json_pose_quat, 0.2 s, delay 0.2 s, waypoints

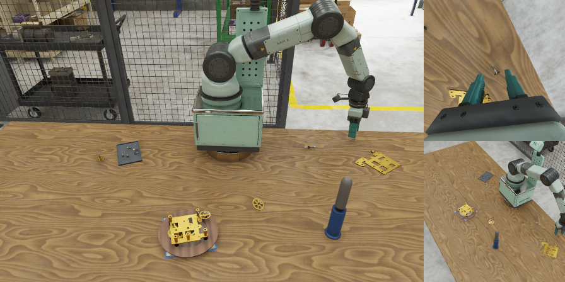R -82 517 51, 2 8 -100, -91 42 1, 46. Camera 1105 63 806, -82 -10 -57, -10 99 -3
{"arm": {"position": [-0.082, 0.517, 0.051], "rotation": [0.031, -0.536, 0.843, 0.029], "gripper": 0.046}}

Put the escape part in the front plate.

{"arm": {"position": [-0.084, 0.519, 0.049], "rotation": [0.036, -0.631, 0.774, 0.034]}}
